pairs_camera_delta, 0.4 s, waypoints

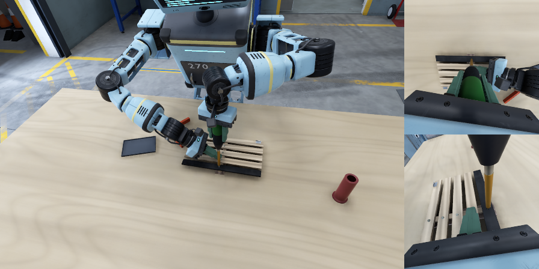R 62 86 940, 83 51 24, -23 70 -67, 0. L 54 4 804, 7 71 70, -89 -27 36, 37. Base. Camera 767, -7 -71 -70

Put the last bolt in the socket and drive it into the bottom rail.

R: position x=+0 y=+0 z=+0 grip=+1 | L: position x=+0 y=+2 z=+2 grip=-37 | base forward=+0 left=+0 turn_left=+0.0
